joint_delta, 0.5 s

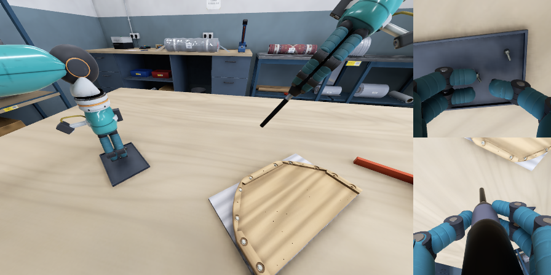R joints 83 53 -67 78 111 -75 -119, 533 -120 223, -4 46 -89, -92 32 21, 19, tips 0 -17 144, 12 19 146, -12 19 145. L joints 38 56 -36 94 62 -89 -101, 440 334 19, 0 0 -100, 71 71 0, 13, tips 0 16 129, 12 -14 130, -12 -14 131. Torso joints 486. Base. Head 12 36. Camera 194 18 299, 79 16 -59, 20 -98 0

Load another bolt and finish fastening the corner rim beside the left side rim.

R502501501502500499502485t500529484i500474488m500479491 L477443588487443434988497t500497499i500501499m500503498 B500500500 E500500
